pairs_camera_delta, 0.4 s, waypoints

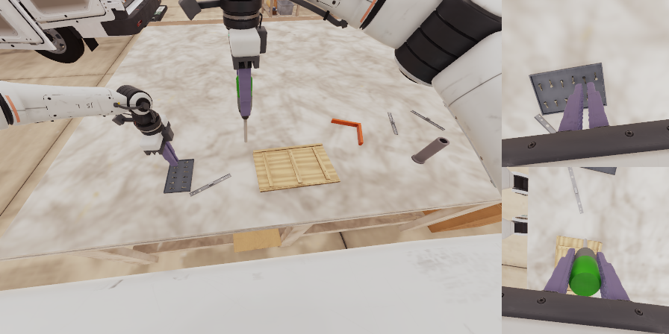R -17 -161 434, 0 57 82, -14 -81 56, 38. L -292 -22 635, 0 56 83, -7 -83 56, 9. Base. Camera 560, 0 -57 -82

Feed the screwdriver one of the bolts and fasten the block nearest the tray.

R: position x=+0 y=-1 z=-1 grip=-10 | L: position x=+19 y=+15 z=+27 rotation rx=-0.3 ry=+1.8 rz=+2.6 grip=+1 | base forward=+0 left=+0 turn_left=+0.0
